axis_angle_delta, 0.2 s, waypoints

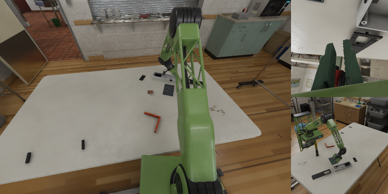R 883 -94 68, -22 -63 -75, 95 3 -31, 15. Base. Head 2 48. Camera 19 198 746, 67 2 -74, 3 -100 0

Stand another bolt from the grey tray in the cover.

position: -1.4 2.3 0.0; rotation: -0.73 -0.27 0.63 13.5; gripper: 1.8
base: 0.0 0.0 0.0
